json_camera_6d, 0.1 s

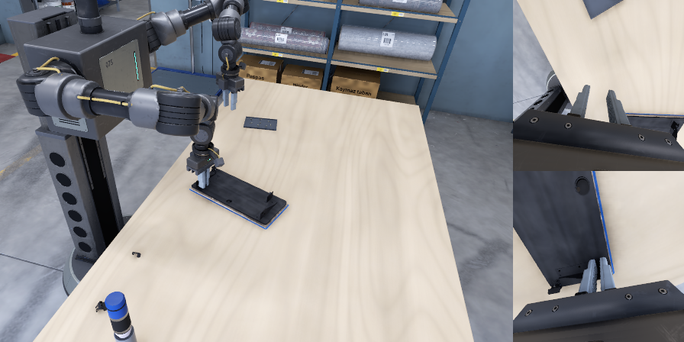R -179 41 1251, -7 81 59, -56 46 -69, 8. L -105 -258 1436, -6 81 59, 71 44 -54, 31. Base. Camera 1575, 6 -81 -59
{"right": {"position": [-0.179, 0.041, 1.251], "rotation": [0.823, 0.379, -0.424, -0.564, 0.456, -0.688], "gripper": 0.008}, "left": {"position": [-0.105, -0.258, 1.436], "rotation": [0.699, -0.390, 0.600, 0.713, 0.444, -0.542], "gripper": 0.031}, "base": [0.000, 0.000, 0.000]}

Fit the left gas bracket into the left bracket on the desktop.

{"right": {"position": [-0.180, 0.043, 1.253], "rotation": [0.823, 0.378, -0.425, -0.565, 0.456, -0.688], "gripper": 0.000}, "left": {"position": [-0.105, -0.258, 1.436], "rotation": [0.699, -0.390, 0.600, 0.713, 0.444, -0.542], "gripper": 0.031}, "base": [0.000, 0.000, 0.000]}
